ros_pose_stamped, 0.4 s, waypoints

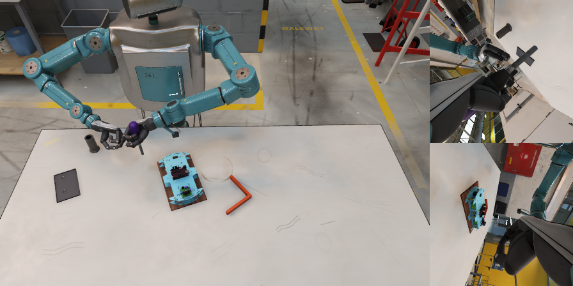R 449 -168 171, 85 24 -47, -15 96 22, 0, tips 18 41 105, 19 54 107, 7 45 63. L 514 -89 277, 86 -48 -17, 50 85 15, 0, tips 36 -64 102, 20 -35 71, 5 -34 70. Base. Camera 1229 234 1148, -64 0 -77, 1 100 -1
right_pose: {position: {x: 0.4489, y: -0.1679, z: 0.1710}, orientation: {x: -0.007, y: 0.857, z: 0.134, w: 0.498}}
right_gripper: {position: 0.0000}
right_thumb: {thumb_x: 0.0177, thumb_y: 0.0411, thumb_z: 0.1053}
right_index: {index_x: 0.0189, index_y: 0.0539, index_z: 0.1070}
right_middle: {middle_x: 0.0065, middle_y: 0.0446, middle_z: 0.0627}
left_pose: {position: {x: 0.5140, y: -0.0888, z: 0.2771}, orientation: {x: 0.247, y: 0.722, z: -0.115, w: 0.636}}
left_gripper: {position: 0.0000}
left_thumb: {thumb_x: 0.0365, thumb_y: -0.0636, thumb_z: 0.1024}
left_index: {index_x: 0.0197, index_y: -0.0351, index_z: 0.0714}
left_middle: {middle_x: 0.0054, middle_y: -0.0343, middle_z: 0.0704}
base: {forward: 0.0000, left: 0.0000, turn_left: 0.000}

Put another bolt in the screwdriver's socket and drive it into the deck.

right_pose: {position: {x: 0.4431, y: -0.1086, z: 0.1534}, orientation: {x: -0.126, y: 0.796, z: 0.155, w: 0.572}}
right_thumb: {thumb_x: 0.0187, thumb_y: 0.0448, thumb_z: 0.1036}
right_index: {index_x: 0.0201, index_y: 0.0508, index_z: 0.1052}
left_pose: {position: {x: 0.5138, y: -0.0887, z: 0.2775}, orientation: {x: 0.248, y: 0.724, z: -0.115, w: 0.634}}
left_thumb: {thumb_x: 0.0347, thumb_y: -0.0661, thumb_z: 0.1012}
left_index: {index_x: 0.0225, index_y: -0.0463, index_z: 0.0545}
left_middle: {middle_x: 0.0056, middle_y: -0.0433, middle_z: 0.0565}
